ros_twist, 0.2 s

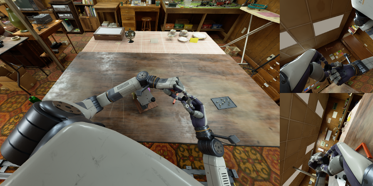R 440 -5 250, 0 91 42, 100 0 0, 16, tips 15 25 124, 16 68 125, 7 45 62, -10 43 56, -22 42 51. L 439 8 256, 0 -90 -43, 0 43 -90, 12, tips 15 -29 124, 15 -66 125, 6 -45 63, -10 -43 56, -22 -42 51. Base. Head 32 52. Camera 113 40 625, 52 33 -79, 53 -85 0

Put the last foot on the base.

right_twist: {linear: {x: 0.000, y: 0.000, z: 0.000}, angular: {x: 0.00, y: 0.00, z: 0.00}}
right_gripper: {position: 0.020}
right_thumb: {thumb_x: 0.000, thumb_y: -0.005, thumb_z: 0.000}
right_index: {index_x: 0.000, index_y: 0.000, index_z: 0.000}
right_middle: {middle_x: 0.000, middle_y: 0.000, middle_z: 0.000}
right_ring: {ring_x: 0.000, ring_y: -0.002, ring_z: 0.005}
right_little: {little_x: 0.000, little_y: 0.000, little_z: 0.000}
left_twist: {linear: {x: 0.000, y: 0.000, z: 0.000}, angular: {x: 0.00, y: 0.00, z: 0.00}}
left_gripper: {position: 0.000}
left_thumb: {thumb_x: 0.000, thumb_y: -0.005, thumb_z: 0.000}
left_index: {index_x: 0.002, index_y: 0.005, index_z: -0.002}
left_middle: {middle_x: 0.000, middle_y: 0.000, middle_z: 0.000}
left_ring: {ring_x: 0.000, ring_y: 0.000, ring_z: 0.000}
left_little: {little_x: 0.000, little_y: 0.000, little_z: 0.000}
cmd_vel: {linear: {x: 0.000, y: 0.000}, angular: {z: 0.00}}
head: {pan: 0.00, tilt: 0.00}
